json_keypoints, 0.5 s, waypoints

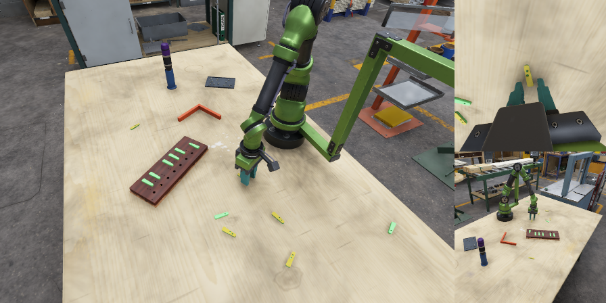R 242 149 779, 0 0 -100, -88 -47 0, 28. Camera 520 583 1430, -29 -63 -72, -91 41 1
{"arm": {"points": [242.1, 148.4, 899.1, 263.2, 160.2, 779.1, 220.6, 137.2, 779.1]}}

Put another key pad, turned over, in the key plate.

{"arm": {"points": [241.9, 148.3, 894.5, 256.0, 156.4, 774.5, 227.5, 141.0, 774.5]}}
